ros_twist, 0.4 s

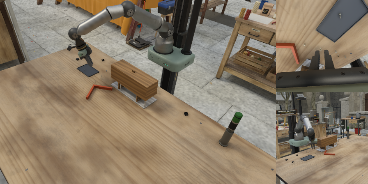R 614 -171 864, -24 26 -94, -73 -69 0, 12. Base. Camera 1252 849 1620, -57 -51 -65, -70 71 6

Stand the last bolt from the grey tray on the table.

twist: {linear: {x: 0.003, y: -0.039, z: -0.018}, angular: {x: -0.16, y: -0.24, z: 1.18}}
gripper: {position: 0.012}
cmd_vel: {linear: {x: 0.000, y: 0.000}, angular: {z: 0.000}}
